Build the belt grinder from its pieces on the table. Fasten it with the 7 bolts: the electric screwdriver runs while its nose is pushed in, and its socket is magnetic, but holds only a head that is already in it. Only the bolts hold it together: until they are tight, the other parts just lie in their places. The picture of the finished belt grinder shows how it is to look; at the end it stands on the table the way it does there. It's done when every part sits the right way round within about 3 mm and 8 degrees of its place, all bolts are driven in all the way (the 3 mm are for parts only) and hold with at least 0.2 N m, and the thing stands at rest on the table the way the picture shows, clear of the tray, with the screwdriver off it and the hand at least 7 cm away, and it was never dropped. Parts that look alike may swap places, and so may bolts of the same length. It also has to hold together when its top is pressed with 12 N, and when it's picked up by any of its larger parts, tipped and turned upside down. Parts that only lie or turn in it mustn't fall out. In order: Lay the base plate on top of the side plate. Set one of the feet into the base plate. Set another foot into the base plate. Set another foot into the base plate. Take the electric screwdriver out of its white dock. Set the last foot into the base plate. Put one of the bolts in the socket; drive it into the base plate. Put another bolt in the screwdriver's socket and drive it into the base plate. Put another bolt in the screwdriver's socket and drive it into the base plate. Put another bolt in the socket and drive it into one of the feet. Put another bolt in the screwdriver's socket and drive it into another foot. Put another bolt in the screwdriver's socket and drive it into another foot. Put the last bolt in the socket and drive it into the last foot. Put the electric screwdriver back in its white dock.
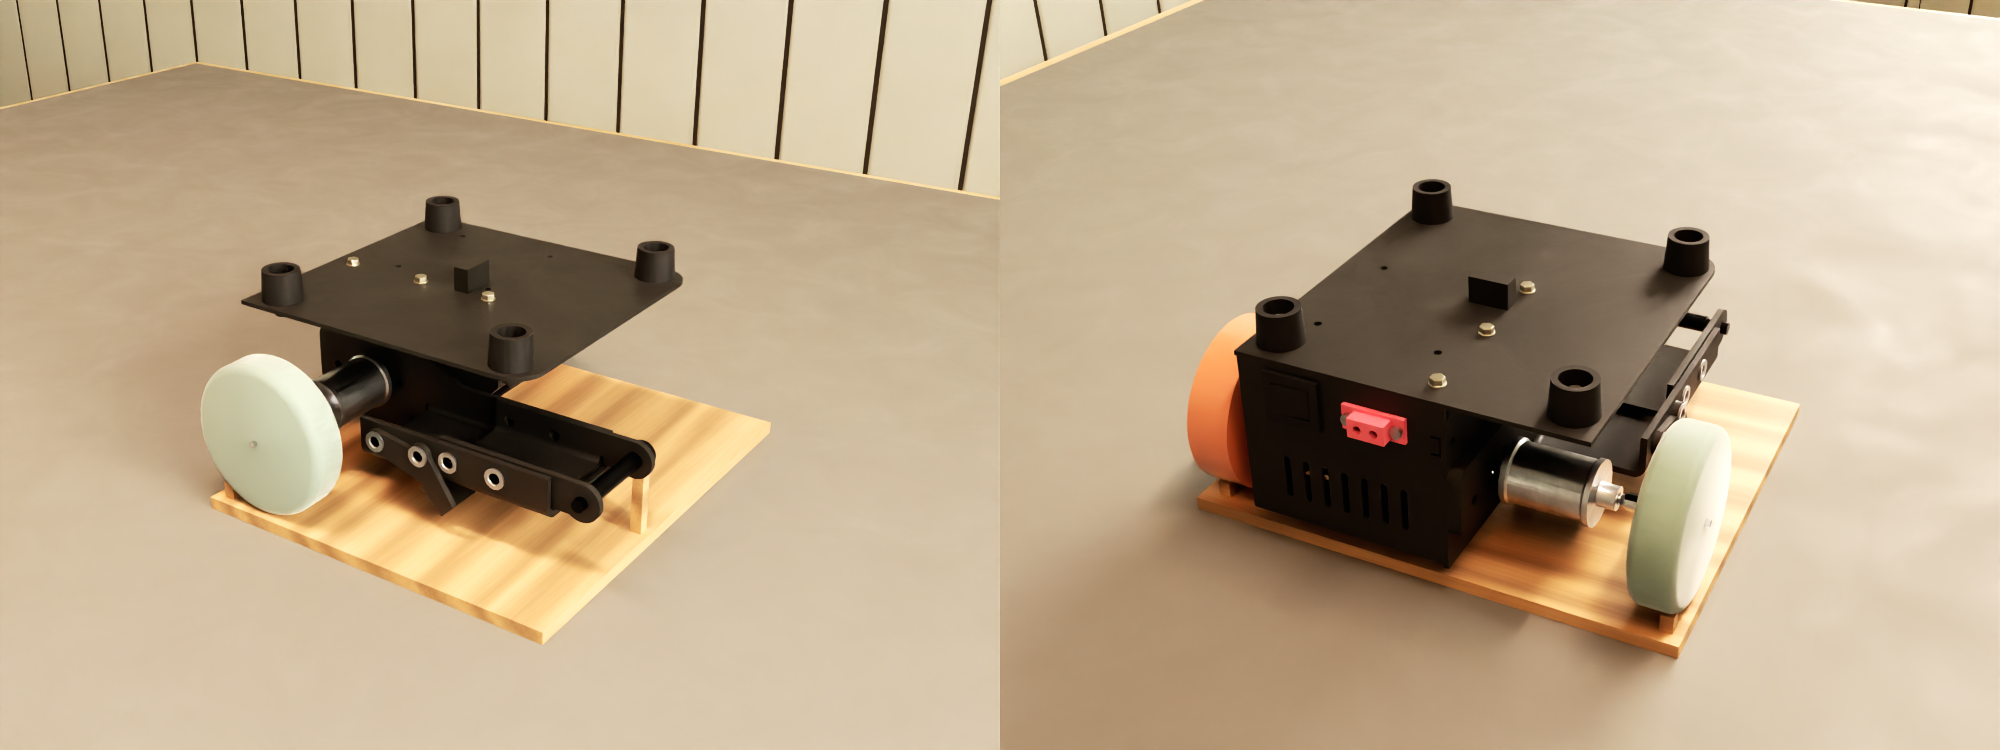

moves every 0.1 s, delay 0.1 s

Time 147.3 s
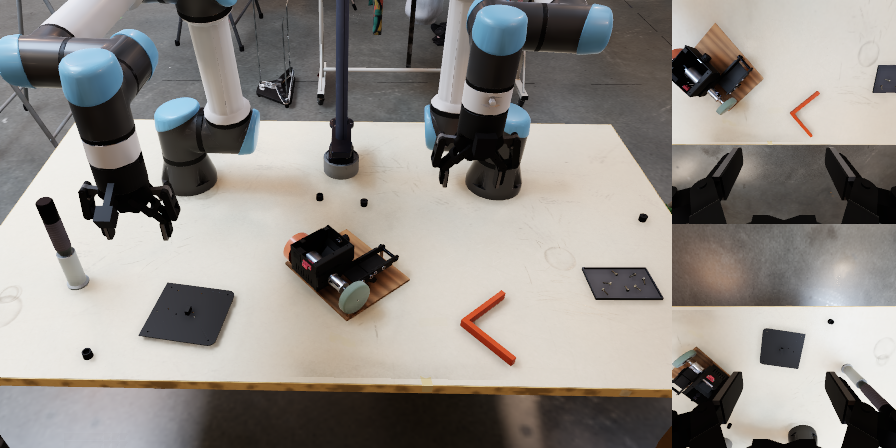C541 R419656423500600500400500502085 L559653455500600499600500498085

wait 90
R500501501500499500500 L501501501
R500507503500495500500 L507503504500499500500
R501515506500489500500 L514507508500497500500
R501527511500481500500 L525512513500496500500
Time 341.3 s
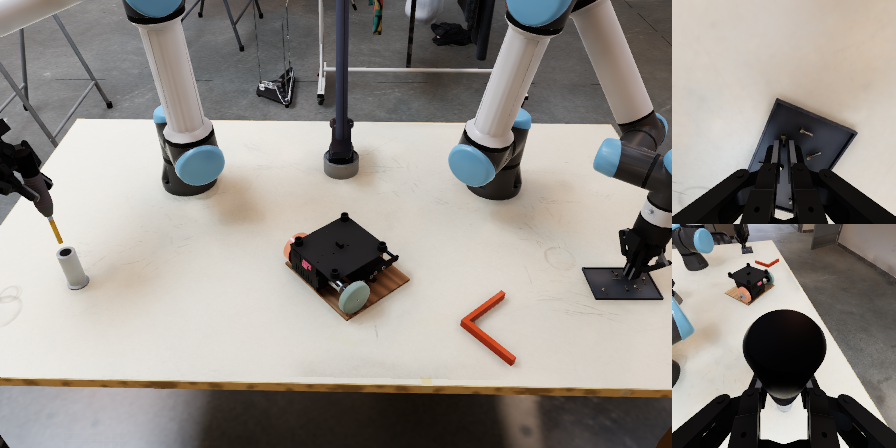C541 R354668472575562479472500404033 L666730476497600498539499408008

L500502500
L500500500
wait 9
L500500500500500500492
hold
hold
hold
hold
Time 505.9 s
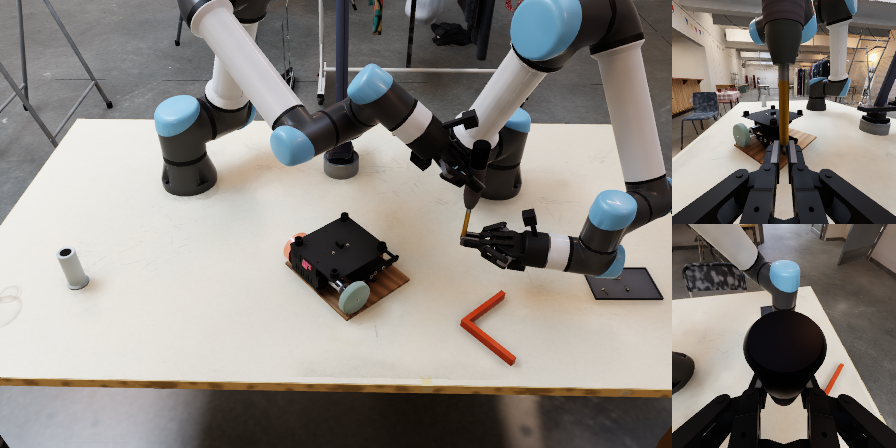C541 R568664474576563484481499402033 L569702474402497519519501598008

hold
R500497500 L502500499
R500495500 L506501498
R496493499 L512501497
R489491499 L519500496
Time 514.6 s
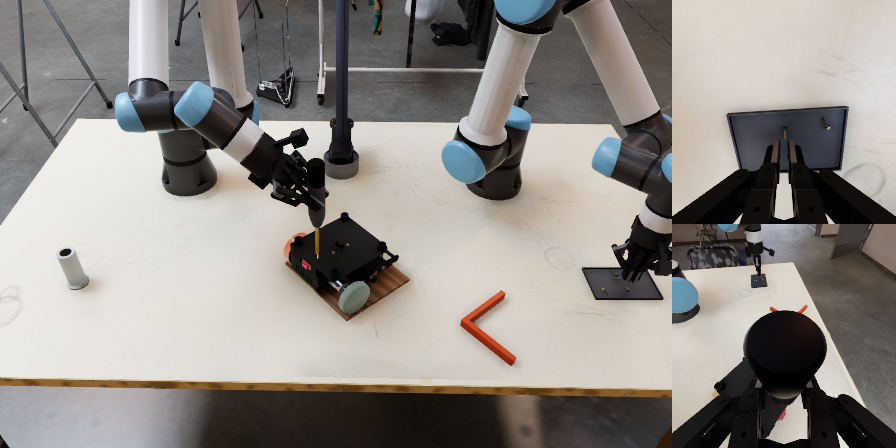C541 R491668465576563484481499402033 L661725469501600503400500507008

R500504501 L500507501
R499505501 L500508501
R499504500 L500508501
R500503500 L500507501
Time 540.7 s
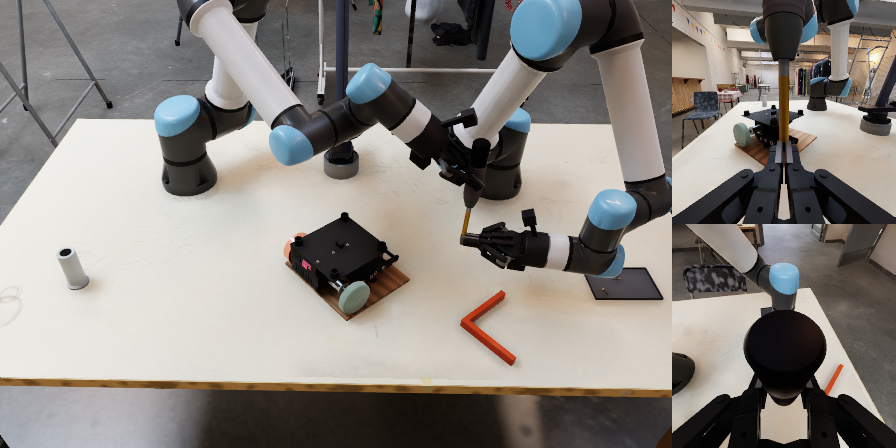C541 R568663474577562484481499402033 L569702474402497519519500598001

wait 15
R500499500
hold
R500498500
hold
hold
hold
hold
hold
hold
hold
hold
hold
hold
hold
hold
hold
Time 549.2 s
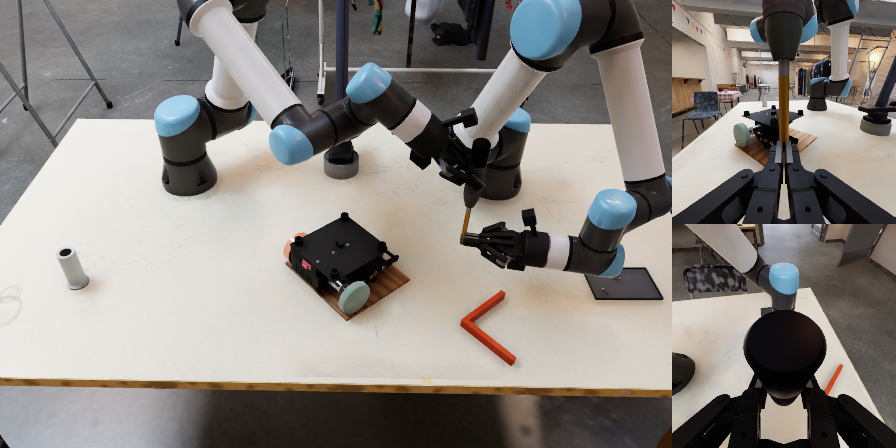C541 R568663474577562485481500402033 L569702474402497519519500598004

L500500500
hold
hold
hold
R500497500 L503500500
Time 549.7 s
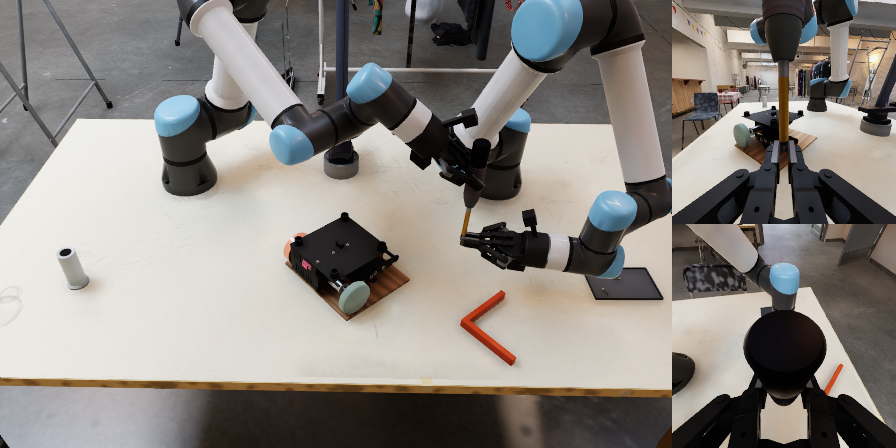C541 R568663474576563485481499402033 L569702474402497519519500598008

R499494500 L507500499
R495492501 L513500497
R490491501 L520500495499500499504
R481494501 L524500493495501498500
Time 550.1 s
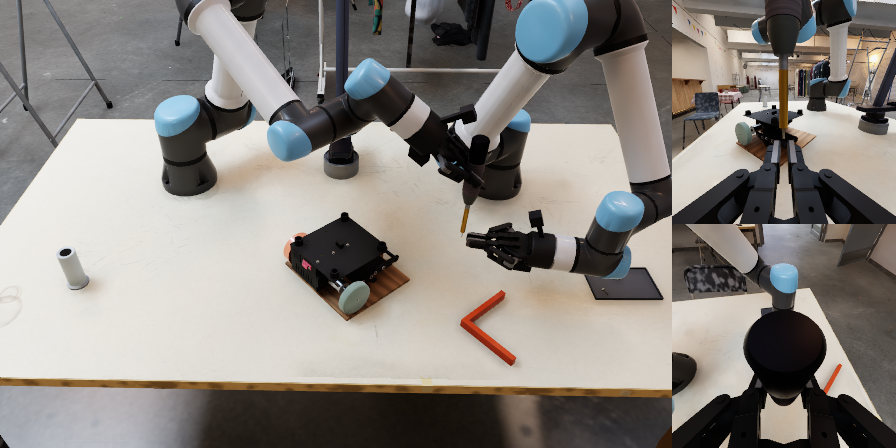C541 R567661474576563484481499402033 L573703473402497518518500598008

R470497501 L525501489490500497500
R463501501 L524504485484501494500
R461502501 L524505480477502492500
R460503501 L523506478473503491500
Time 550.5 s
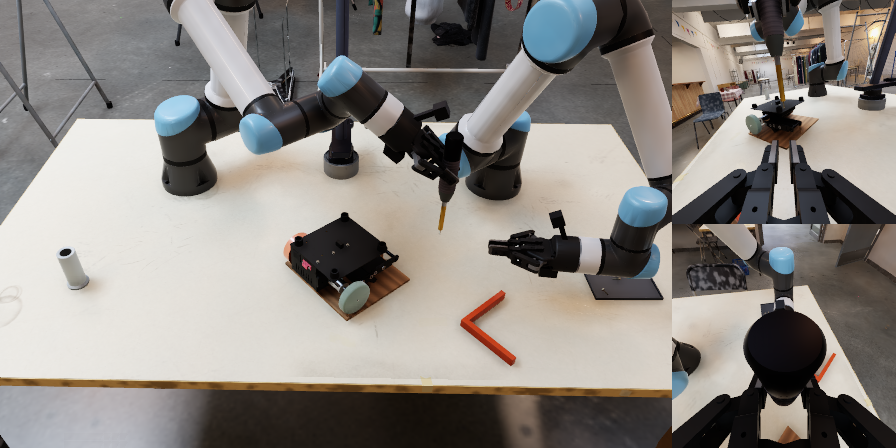C541 R553660475577562484480499402033 L584704467402508519520518596012

R459503501 L523506478472504490500
R459503500 L524506479471505489500
R460503501 L525505481472507489500
R466504501 L526505487473509489500
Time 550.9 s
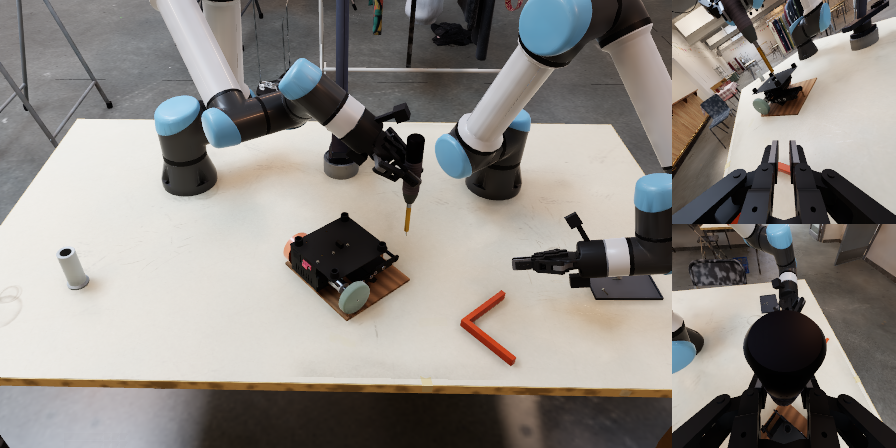C541 R536662475577562484480499402033 L595706458406530518532552579012

R474503501 L528503493472510489500
R484503500 L529502498473511489500
R493503500 L530503500474513488500
R498503500 L530503502475514488500
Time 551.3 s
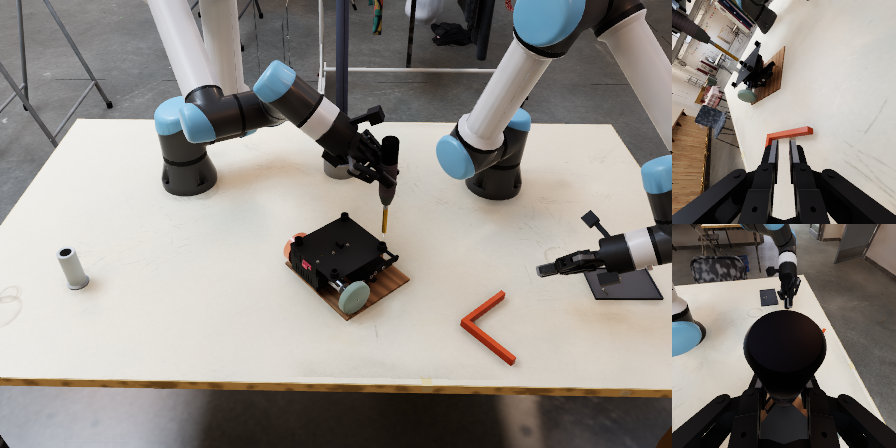C541 R526663475577562484480499402033 L607708455416551516552572546012

R500502499 L530502502476515488500
R500502499 L530502502477517487500
L531502502478519487500
L531502502479520487500
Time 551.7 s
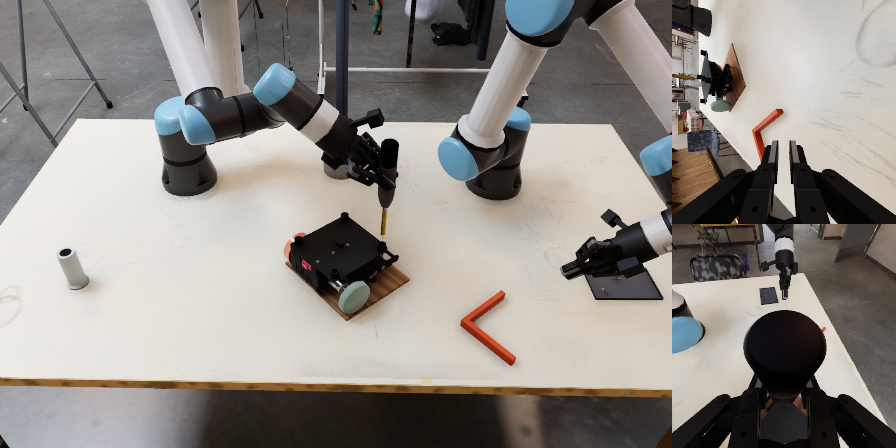C541 R526665475576563485481500402033 L621709456430570512571570505012

L531503501480520487500
L531502502482521486500
L531502503483522486500
L528504506484523486500
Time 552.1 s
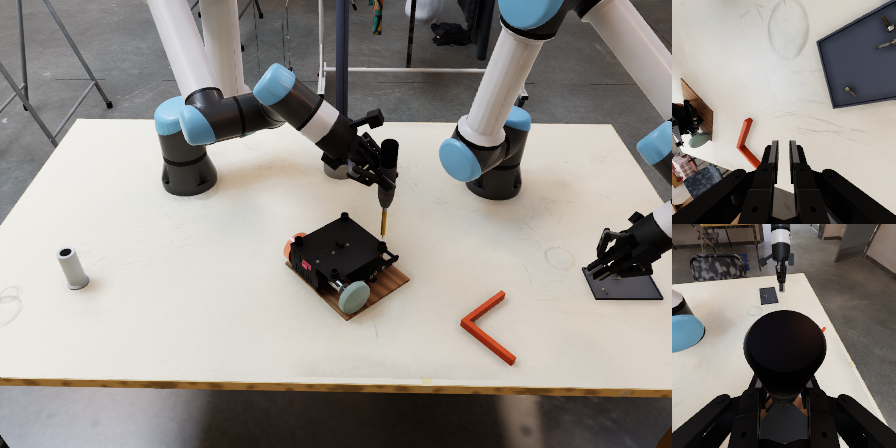C541 R526665475576563485481500402033 L635709457448585508578551463012

L525507511486524486500
L523509516487525485500
L521513521488525485500
L519514523490525485500
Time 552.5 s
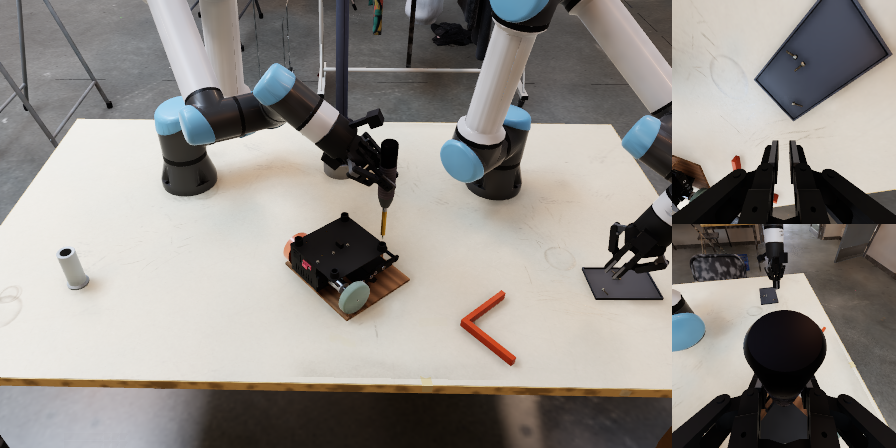C541 R526664475576563485481500402033 L646713462469595504565524428012

L518515524491526484500
L516514522493523486500
L512514519496519488500
L508514513498513491500
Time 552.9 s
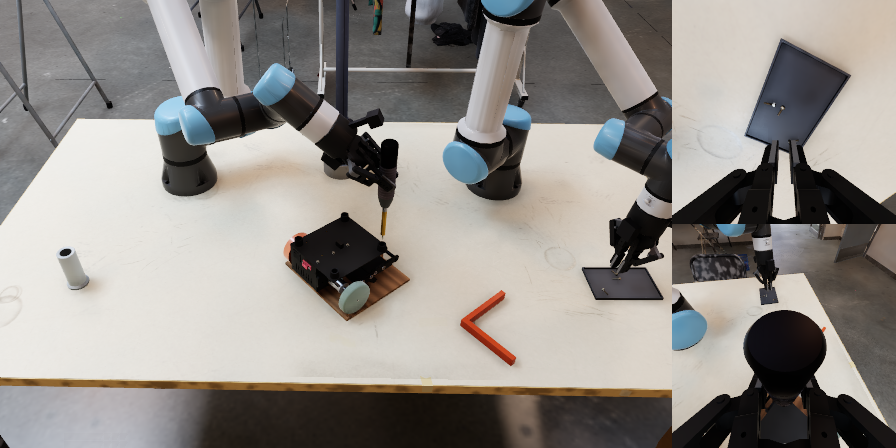C541 R526665475576563485481500402033 L654719471490599499538503408012

L504515507499507495500
L501512503500503498500
L500508501
L500504500
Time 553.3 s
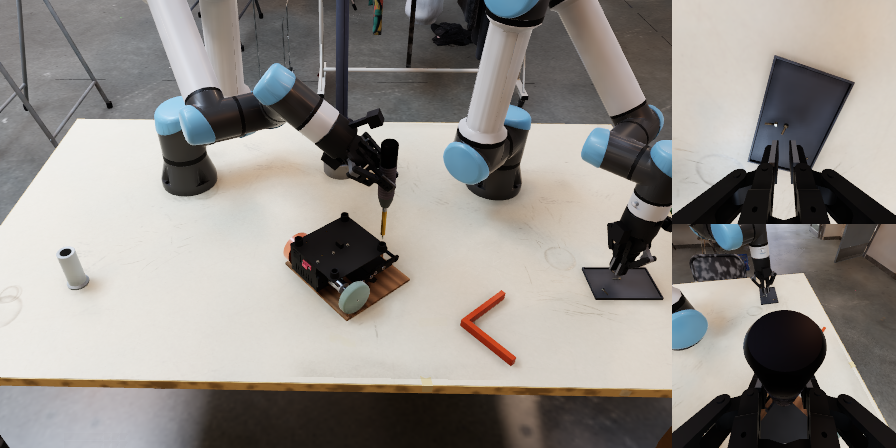C541 R526664475576563485481500402033 L656724474496600498529500404012

hold
L499501500
hold
hold
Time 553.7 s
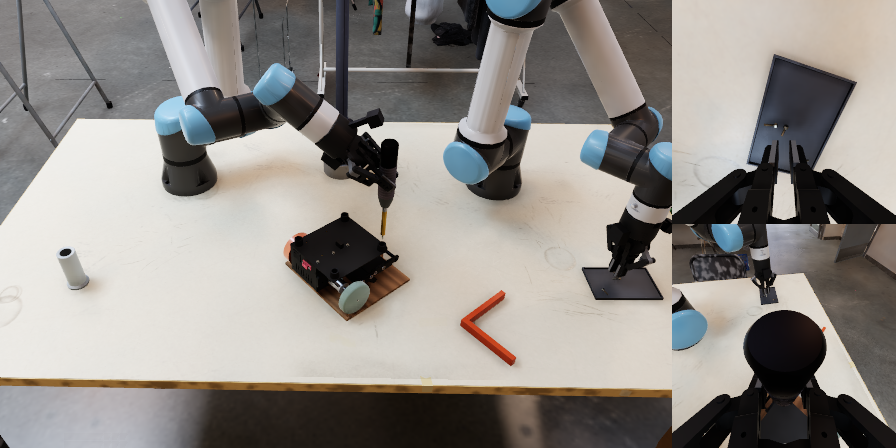C541 R526665475576563485481500402033 L656725474496600499529500404012

hold
hold
hold
hold
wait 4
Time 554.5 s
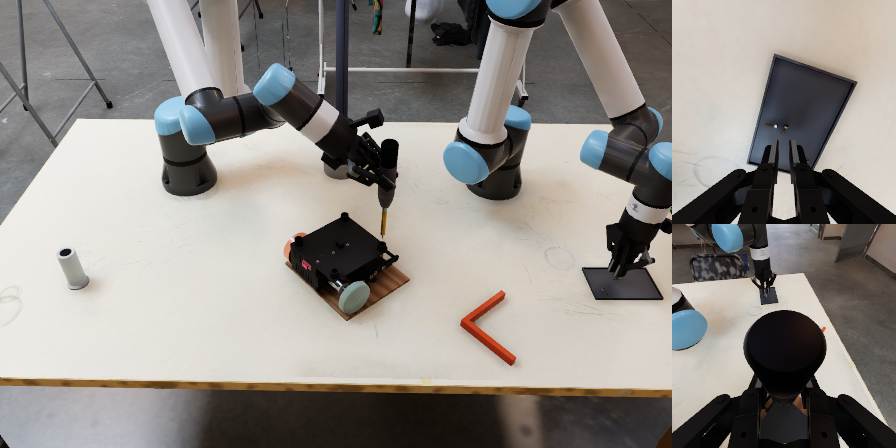C541 R526665475576563485481500402033 L656725474496600499529500404012

hold
hold
hold
hold
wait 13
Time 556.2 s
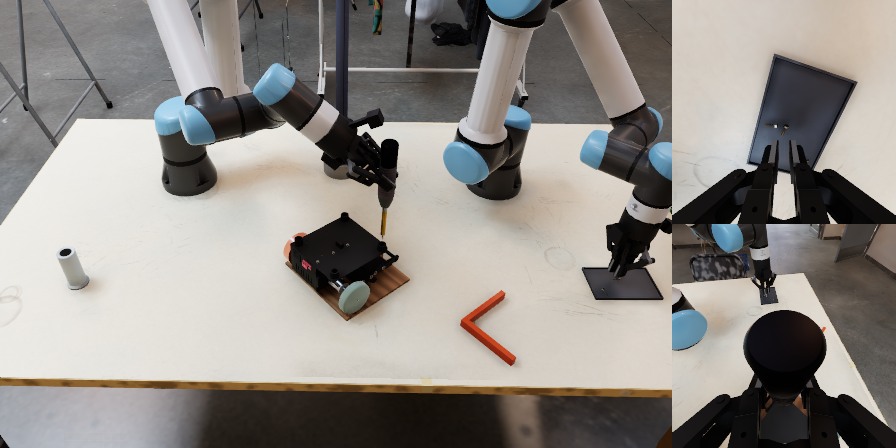C541 R526665475576563485481500402033 L656725474496600499529500404012

hold
hold
hold
hold
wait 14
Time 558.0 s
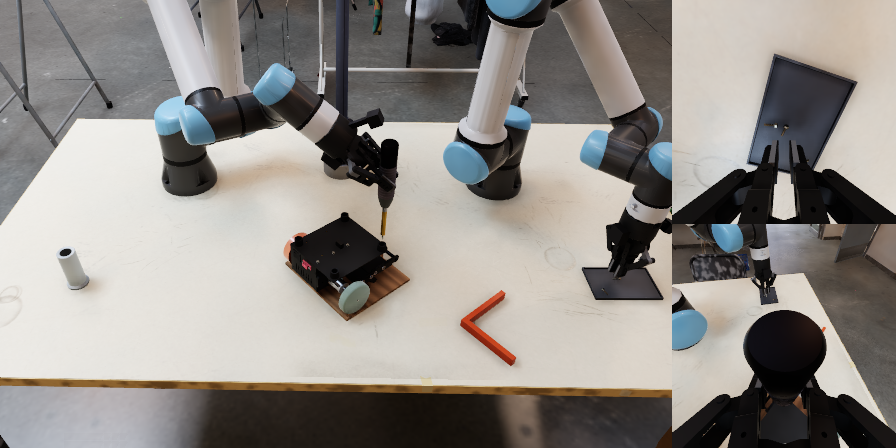C541 R526665475576563485481500402033 L656725474496600499529500404012

hold
hold
hold
hold
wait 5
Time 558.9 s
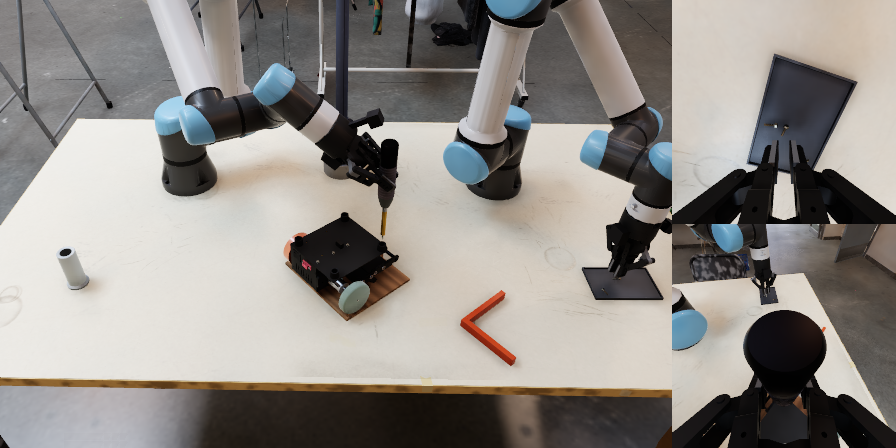C541 R526665475576563485481500402033 L656725474496600499529500404012

hold
hold
hold
hold
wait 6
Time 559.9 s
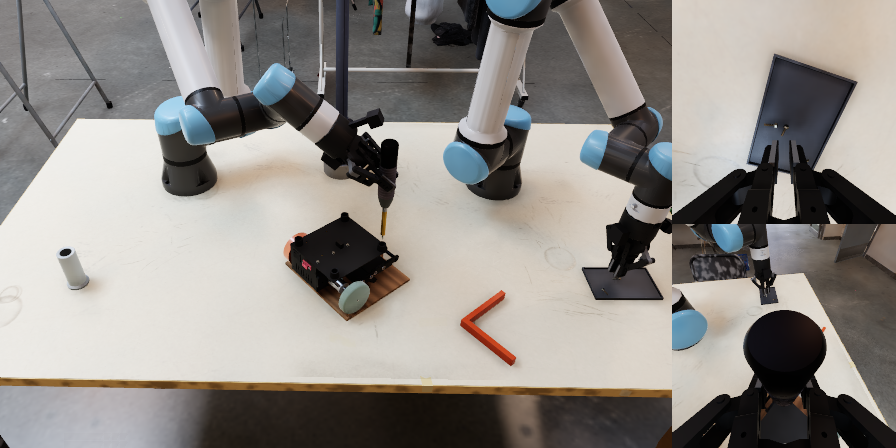C541 R526665475576563485481500402033 L656725474496600499529500404012

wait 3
L500500500500501500503
L501502501500502500503
L501504501500503500503
L500505500500504500496
L500505500500504500500
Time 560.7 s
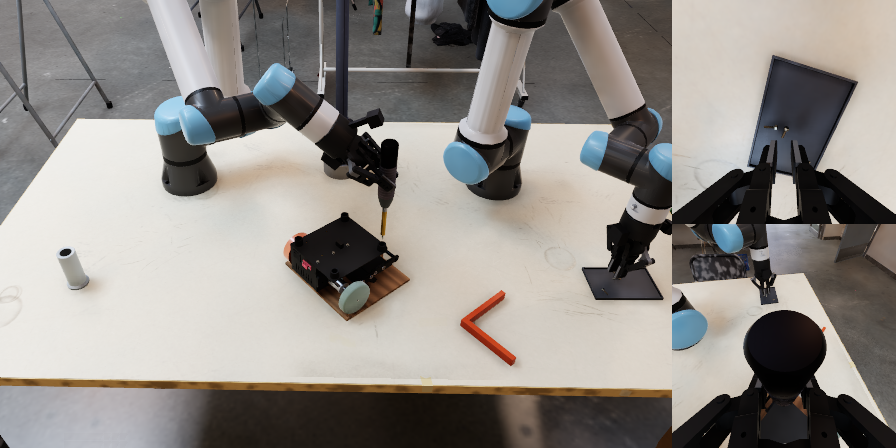C541 R526665475576563485481500402033 L656726474496600499526500404015

L500505500500504500500
L500505500500503500500
L500505500
L500505500
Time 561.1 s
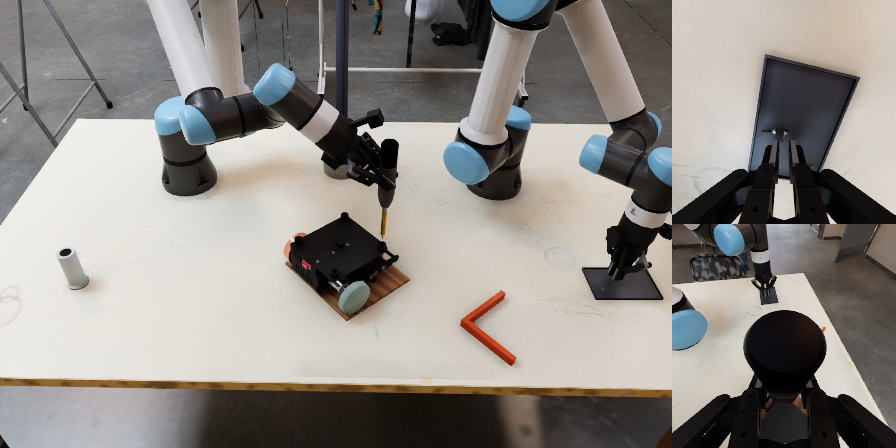C541 R526665475576563485481500402033 L656728474496600499521500402011

L500504500
L500503500
L500503500
L500503500
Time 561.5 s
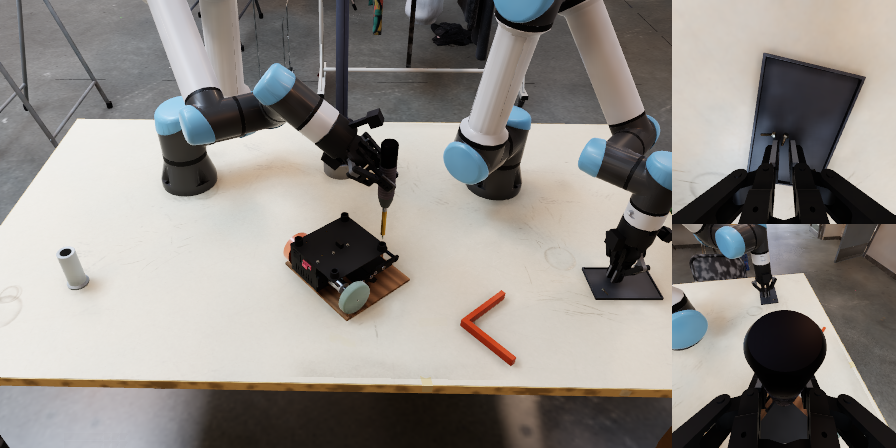C541 R526665475576563485481500402033 L656730474496600499521500402011

L500502500
L500500500
hold
hold
hold
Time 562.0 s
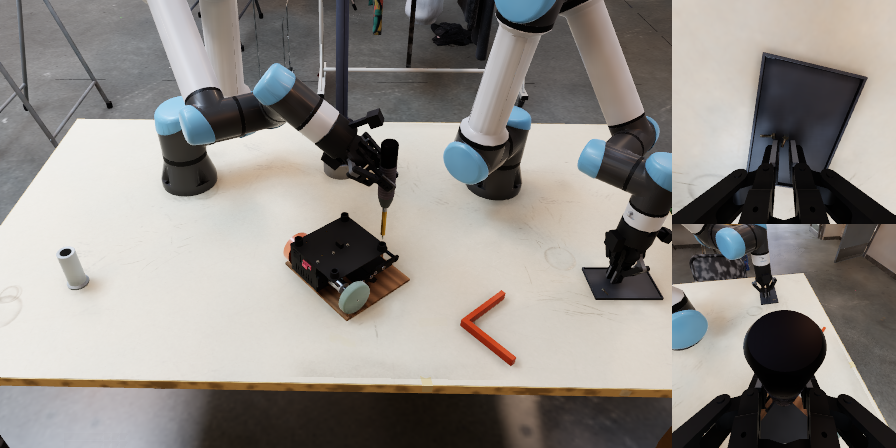C541 R526665475576563485481500402033 L656730474496600499521500402011

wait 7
R500500500 L500500500500501500500
R500503500 L500500501500505500500
R499505500 L500500501500510500500
R499506499 L500500501500513500500
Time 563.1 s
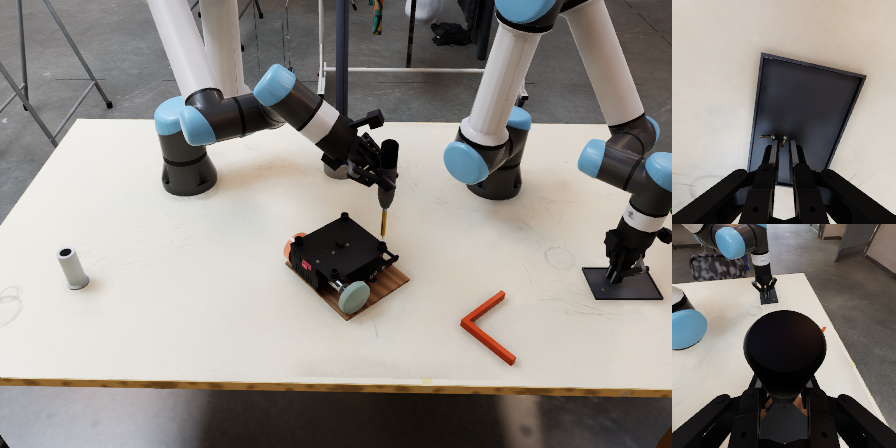C541 R526665475576563485481500402033 L656730474496600499517500402011

R500506499 L500500500500513500500
R500506500 L500500500499512500500
R500505500 L501500500499511500500
R500504500 L501500501500506500500
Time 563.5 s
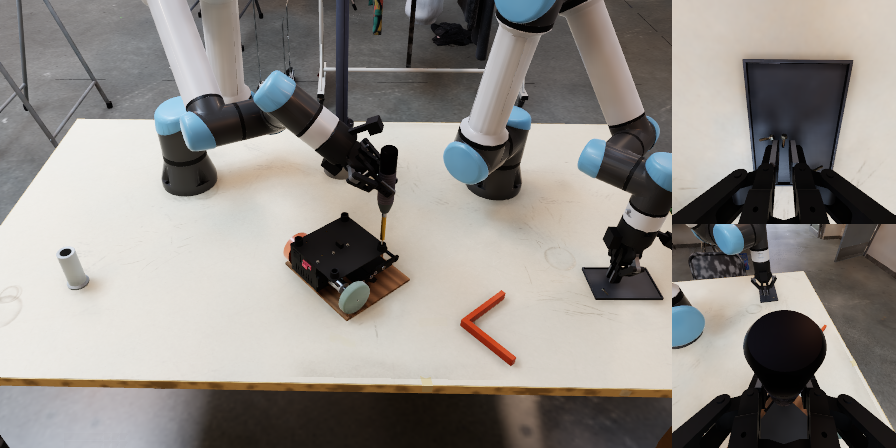C541 R526668475576563485481500402033 L656730474496600499498499400011

L500500501500502500489
R500501501 L500500500500500500500
R500501501
R499501500
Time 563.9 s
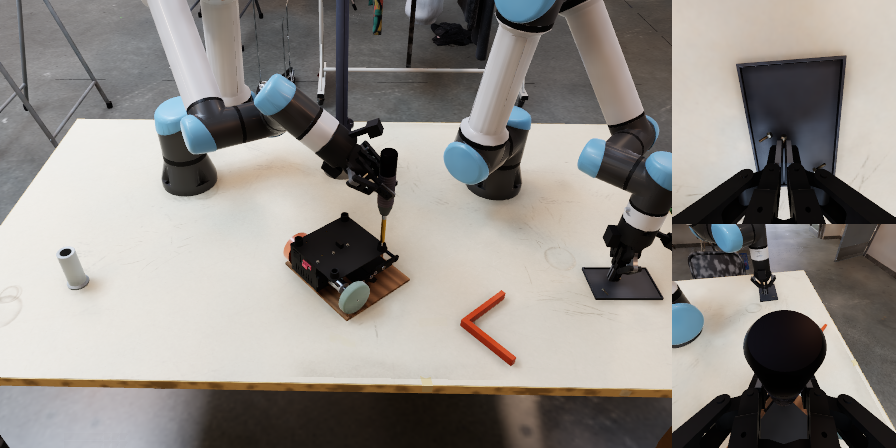C541 R526670475576563485481500402033 L656730474496600499492499400002

R499501500
hold
hold
hold
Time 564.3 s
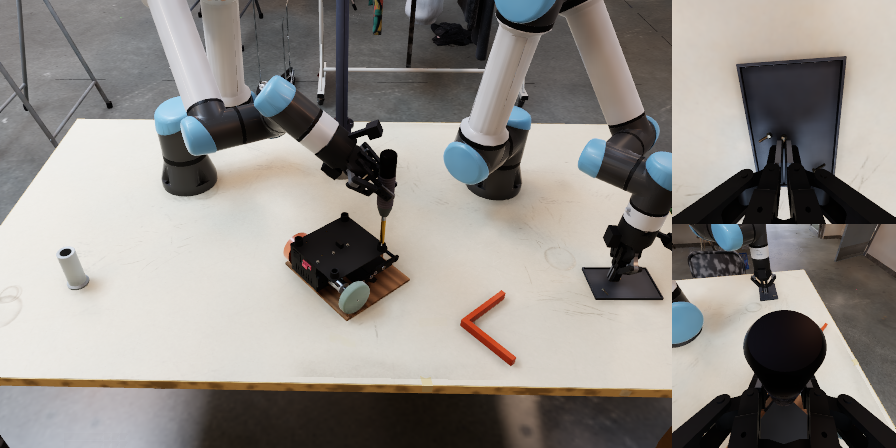C541 R525670475576563485481500402033 L656730474496600499493499400002

hold
R500499500
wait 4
R500500500
R500501501
R499501501
R499501500
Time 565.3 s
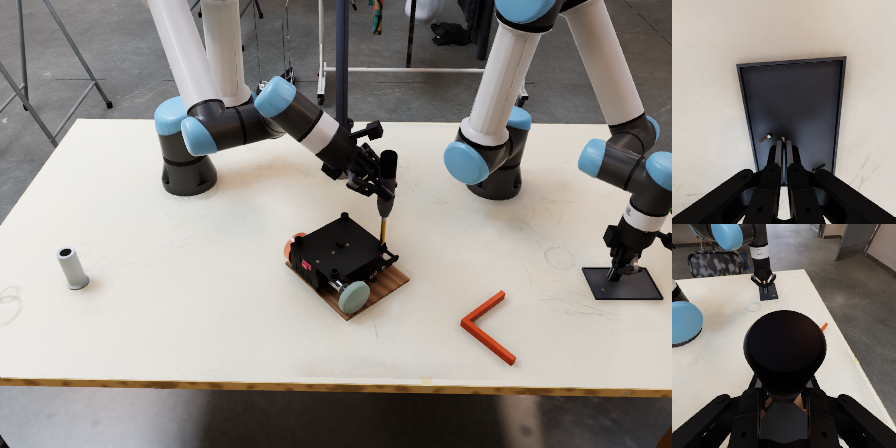C541 R526671476576563485481500402033 L656730474496600499493499400002

R500501500
R500501500
R500501500
hold
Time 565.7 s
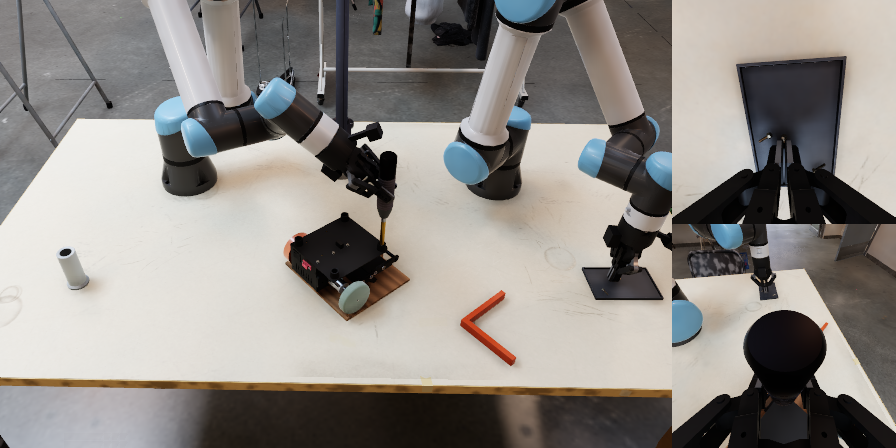C541 R525672475576563485481500402033 L656730474496600499493499400002

R500500500
hold
hold
hold
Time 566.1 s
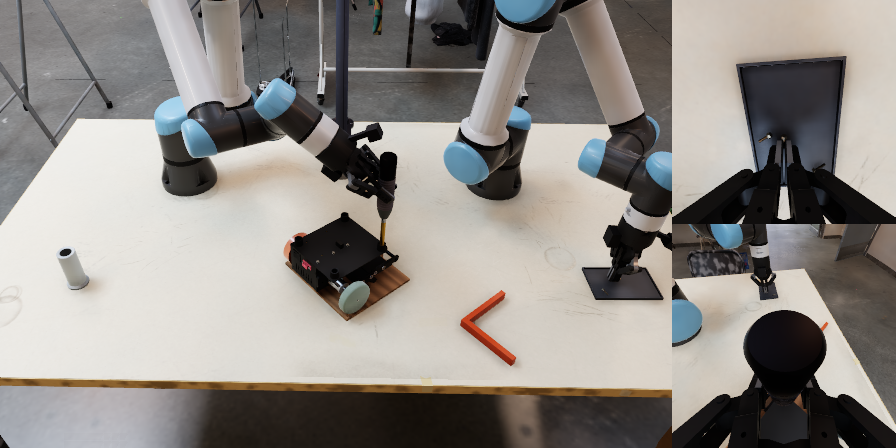C541 R525672475576563485481500402033 L656730474496600499493499400002

hold
hold
hold
hold
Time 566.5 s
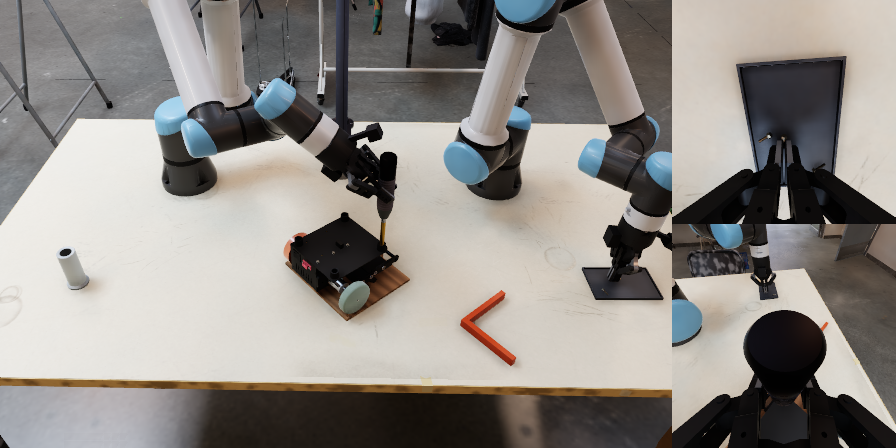C541 R526672475576563485481500402033 L656730474496600499493499400002

hold
hold
R499500500
hold
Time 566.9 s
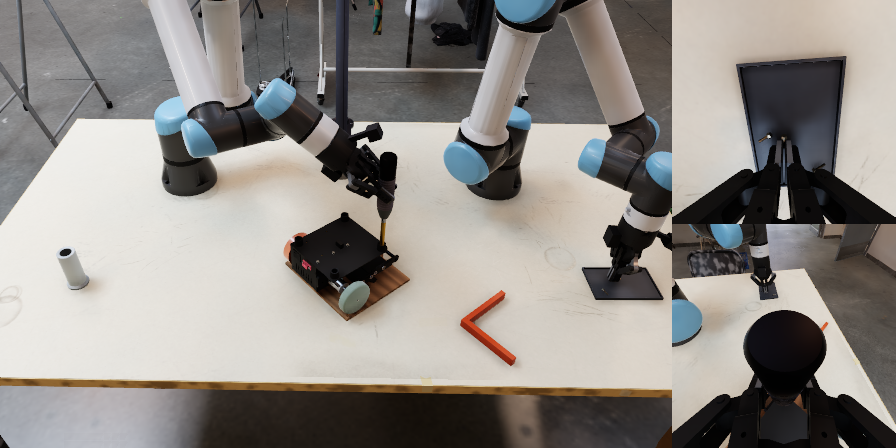C541 R525672475576563485481500402033 L656730474496600499493499400002

R499500501
hold
R499500501
hold
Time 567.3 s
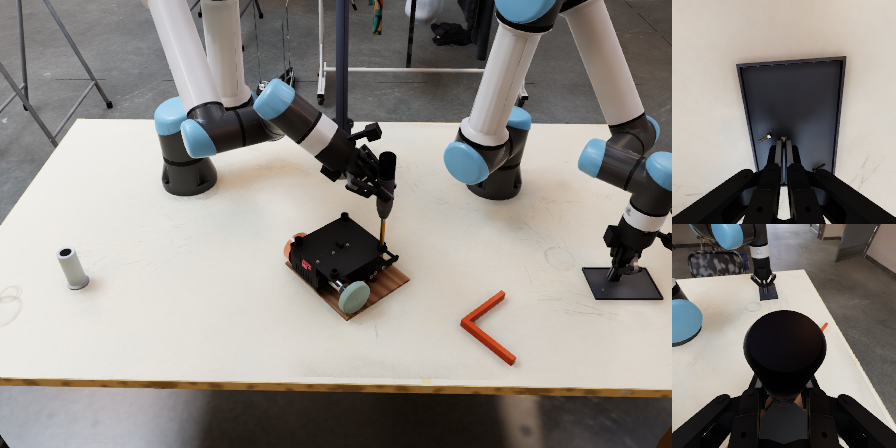C541 R525672476577562484481499402033 L656730474496600499493499400002

hold
R500500501
hold
hold
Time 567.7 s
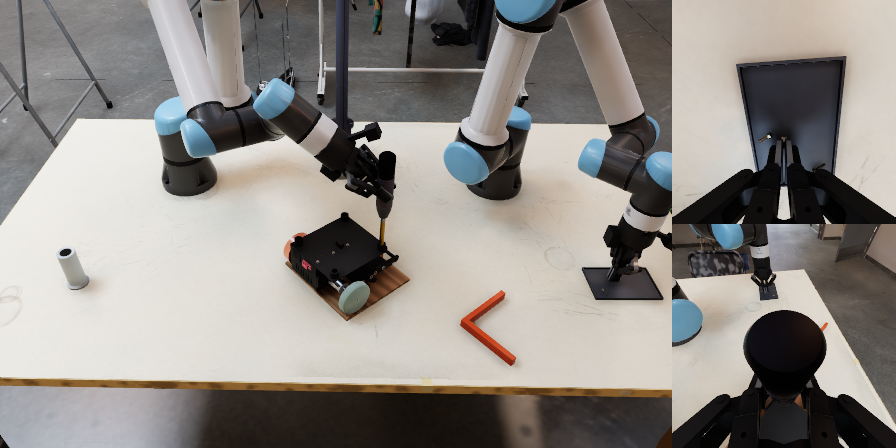C541 R525672476577562484481499402033 L656730474496600499493499400002

hold
hold
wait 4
R500501500
R500502500
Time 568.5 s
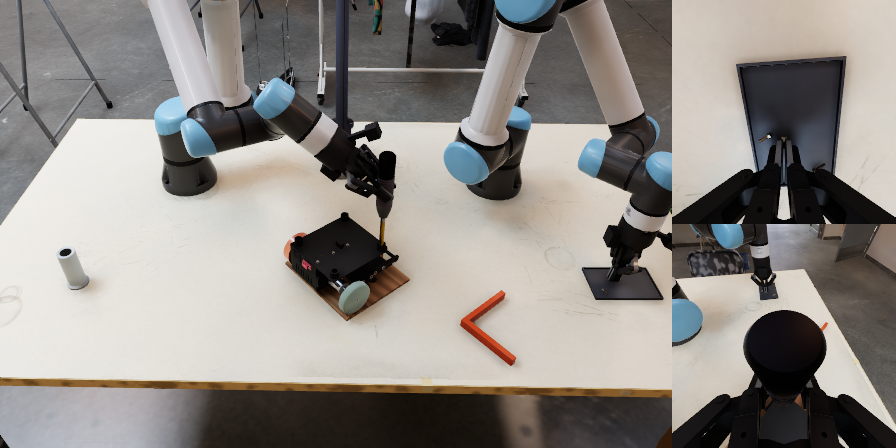C541 R525672476577562484481499402033 L656730474496600499493499400002

R500503500
R500503500
R500503500
hold
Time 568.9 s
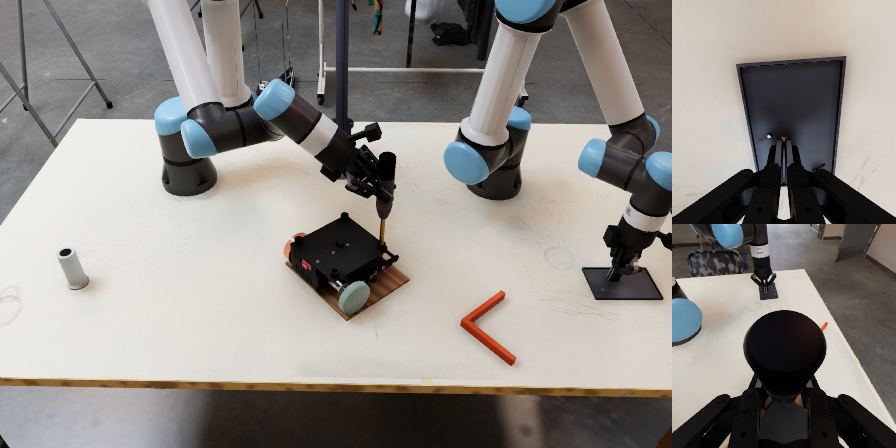C541 R525672476577562484481499402033 L656730474496600499493499400002

R500503500
hold
R500504500
hold
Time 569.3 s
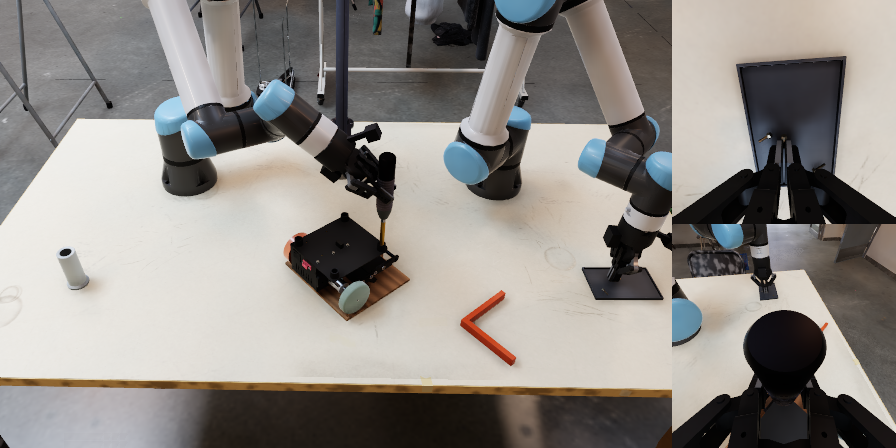C541 R525672476577562484481499402033 L656730474496600499493499400002

hold
hold
R499504501
hold
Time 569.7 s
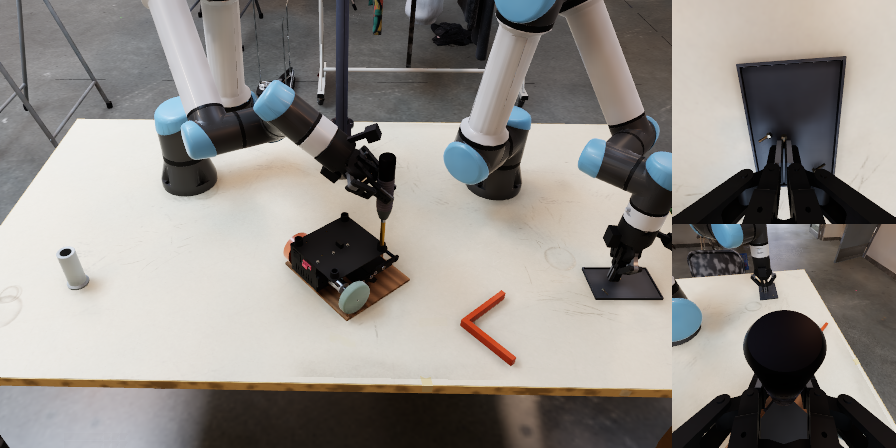C541 R525673476577562484481499402033 L656730474496600499493499400002

hold
hold
R500504500
hold
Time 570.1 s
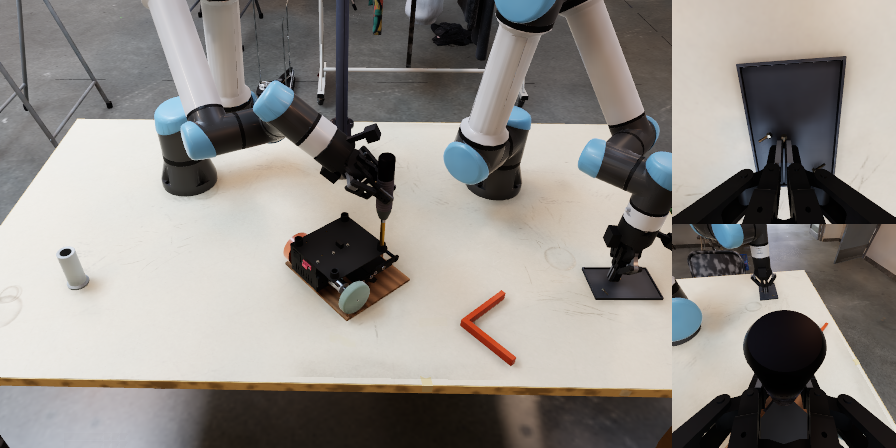C541 R525673476577562484481499402033 L656730474496600499493499400002

hold
hold
R500504501
hold
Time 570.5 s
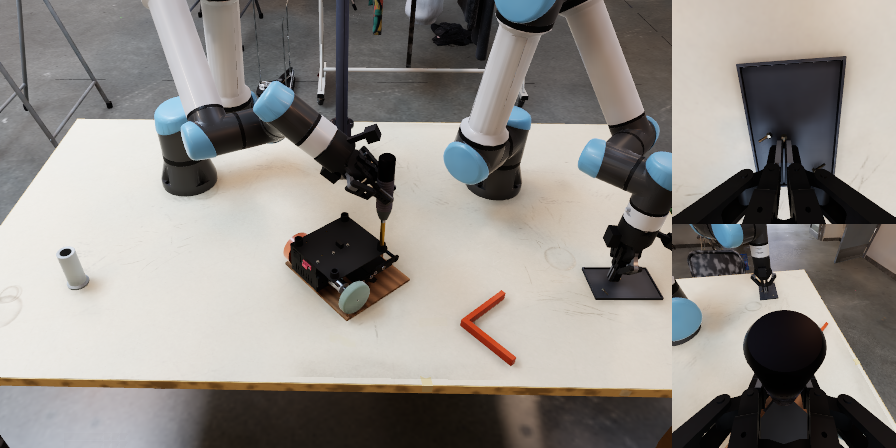C541 R525673476577562484481499402033 L656730474496600499493499400002

R500504500
hold
hold
R500504501
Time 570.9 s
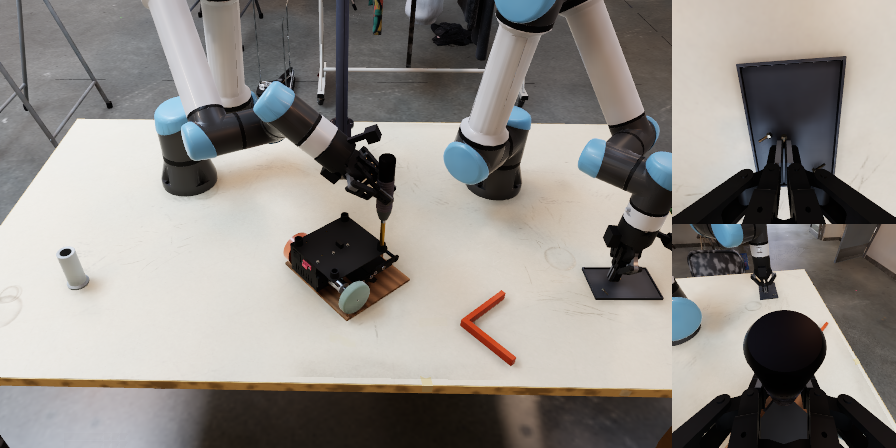C541 R525673476577562484481499402033 L656730474496600499493499400002

hold
hold
R500504500
hold
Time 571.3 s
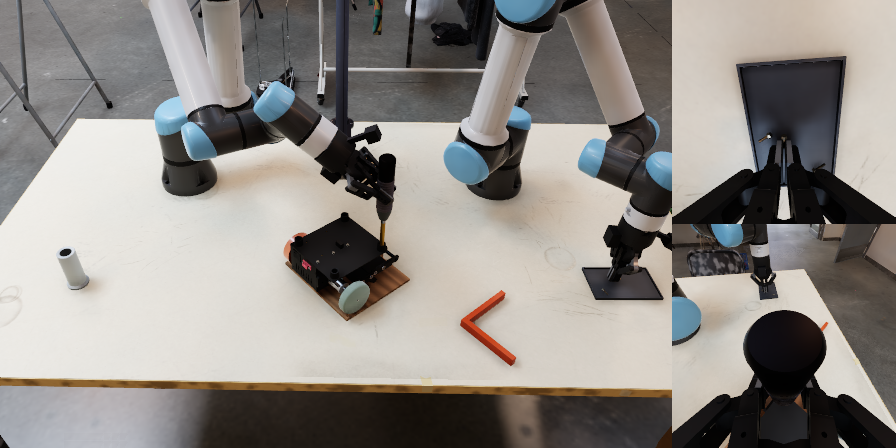C541 R525673476577562484481499402033 L656730474496600499493499400002

hold
hold
R499504500
hold
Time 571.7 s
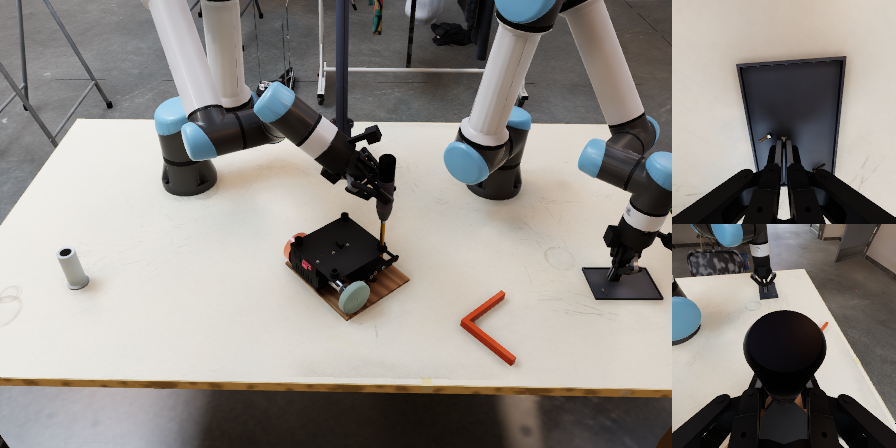C541 R525673476577562484481499402033 L656730474496600499493499400002

hold
R500504501
hold
hold
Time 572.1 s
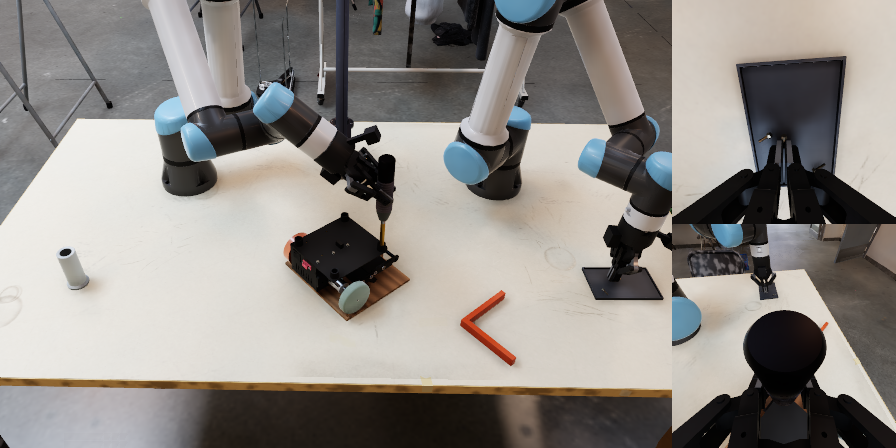C541 R525674476577562484481499402033 L656730474496600499493499400002

R500504500
hold
hold
R500504500
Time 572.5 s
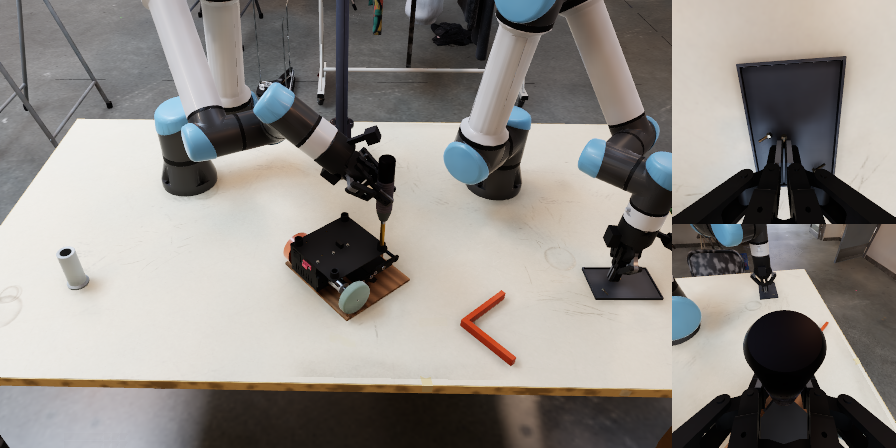C541 R525674476577562484481499402033 L656730474496600499493499400002

hold
R500504501
hold
hold
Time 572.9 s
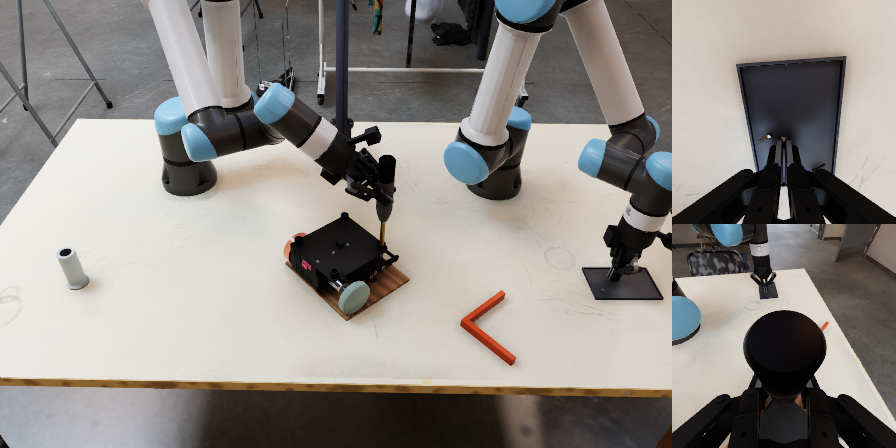C541 R525674476577562484481499402033 L656730474496600499493499400002

R500504500
hold
hold
hold
